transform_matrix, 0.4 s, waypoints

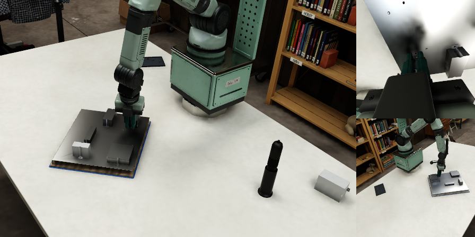R 377 13 815, -11 -12 -99, 71 -71 0, 10. Camera 1040 1033 1687, -54 -62 -57, -78 62 7
matrix: 0.700 0.705 -0.110 0.377 0.696 -0.709 -0.116 0.013 -0.160 0.005 -0.987 0.815; gripper: 0.010

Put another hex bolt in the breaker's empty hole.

matrix: 0.713 0.693 -0.107 0.381 0.685 -0.721 -0.107 -0.019 -0.151 0.003 -0.989 0.854
